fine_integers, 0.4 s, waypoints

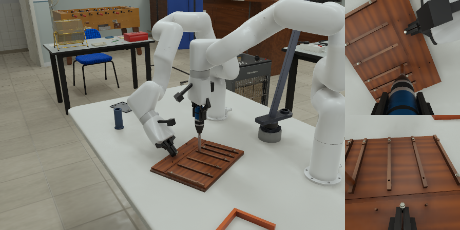R 467 -63 43, -26 70 -66, 94 35 0, 2. L 359 -29 194, 0 -1 -100, 0 -100 1, 37. Camera 1018 978 688, -44 -81 -39, -88 48 -3
46700,-6323,4254,-13547,-19533,-6053,187,35885,-2880,19365,31339,-7,0,3719

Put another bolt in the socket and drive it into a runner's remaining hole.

46693,-6330,3856,-13595,-19550,-6044,2,35986,-3084,23003,31274,-17,61,2750
